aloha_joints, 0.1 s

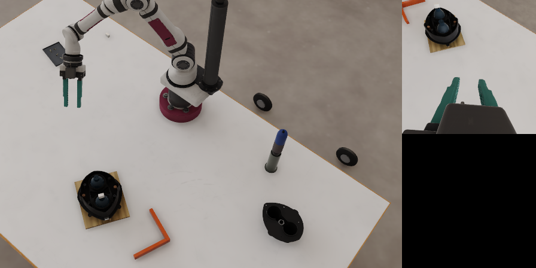R joints 51 24 110 31 64 -136, 356 -203 186, 50 36 -79, 59 -81 0, 34. Camera 989 764 1655, -47 -31 -83, -63 78 6
[0.888, 0.425, 1.912, 0.538, 1.123, -2.375, 0.42]

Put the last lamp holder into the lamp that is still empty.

[1.012, 0.426, 1.886, 0.446, 1.173, -2.393, 0.38]
